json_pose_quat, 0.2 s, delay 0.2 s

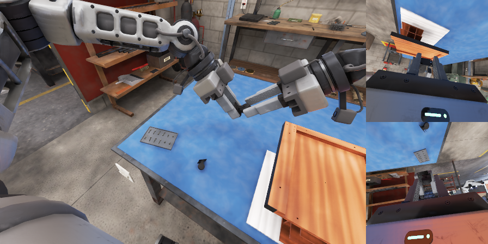R 425 -18 1064, 0 71 -71, -100 0 0, 37. L 435 13 1036, 0 -71 -71, 100 0 0, 29. Base. Head 22 45. Camera 116 30 1279, 66 26 -71, 37 -93 0
{"right": {"position": [0.425, -0.018, 1.064], "rotation": [0.270, -0.653, 0.654, 0.270], "gripper": 0.037}, "left": {"position": [0.435, 0.013, 1.036], "rotation": [0.270, 0.653, 0.653, -0.272], "gripper": 0.029}, "base": [0.000, 0.000, 0.000], "head": [0.381, 0.784]}

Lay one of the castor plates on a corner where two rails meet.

{"right": {"position": [0.425, -0.015, 1.061], "rotation": [0.268, -0.653, 0.655, 0.271]}, "left": {"gripper": 0.000}}
